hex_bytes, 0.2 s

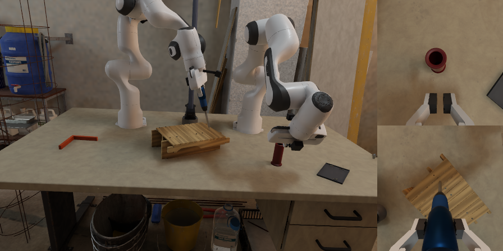R 69 227 1094, 29 96 -5, -26 2 -97, 36. L 429 389 919, 0 80 60, 100 1 -1, 8. Camera 515, 2 33 94, 100 -5 0

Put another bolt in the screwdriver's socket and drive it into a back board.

7D87F081F7F87FB7F8A9F79E91281463F736A93DBD
